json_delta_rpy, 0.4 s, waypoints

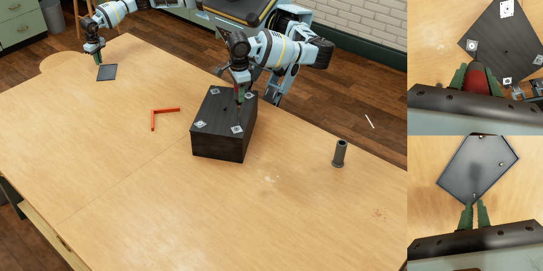R 527 -612 44, 0 0 -100, 97 23 0, 11. L 517 363 287, 0 0 -100, -50 -87 0, 36. Base. Camera 1449 1183 1210, -50 -55 -67, -70 71 -6

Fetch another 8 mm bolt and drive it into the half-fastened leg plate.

{"right": {"position": {"x": -1.6, "y": 6.6, "z": -6.1}, "rotation": {"roll": 0.0, "pitch": 0.0, "yaw": 0.5}}, "left": {"position": {"x": 0.9, "y": -0.2, "z": 1.0}, "grip": 0.01}}
